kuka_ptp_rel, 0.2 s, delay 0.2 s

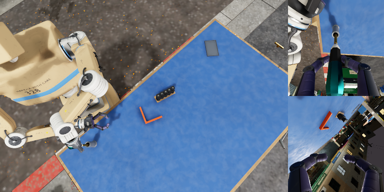R joints 53 4 -100 82 15 -10 14, 386 194 180, 35 92 -18, -57 36 74, 40, tips 0 -29 130, 0 28 131. L joints 108 4 -102 80 -60 16 14, 447 -9 263, 11 -34 -93, 93 37 -2, 23, tips 0 18 145, 0 -21 146. Torso joints 531. Base. Camera 613 379 1136, -27 9 -96, 47 88 -5

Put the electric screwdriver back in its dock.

R: GRIP(39.5)
L: PTP_REL {A1 -2.72, A2 -0.25, A3 -2.50, A4 -0.16, A5 2.98, A6 -2.16, A7 -0.50}
L: GRIP(7.5)
